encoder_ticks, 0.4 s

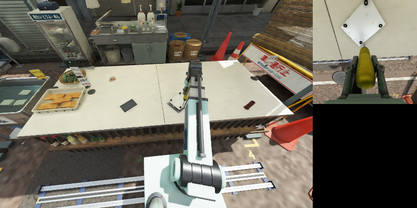R joints 14 101 54 54 -1 -101 -13, 588 -139 240, -2 -2 -100, -2 -100 2, 35. Torso joints 630. Base. Head -5 52. Camera 29 163 852, 61 -6 -79, -9 -100 0
2207,3197,54,54,2033,893,1897,35,630,0,0,2048,1987,2645

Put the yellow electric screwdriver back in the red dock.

2318,3227,70,70,2029,871,1819,0,630,0,0,2048,1986,2645
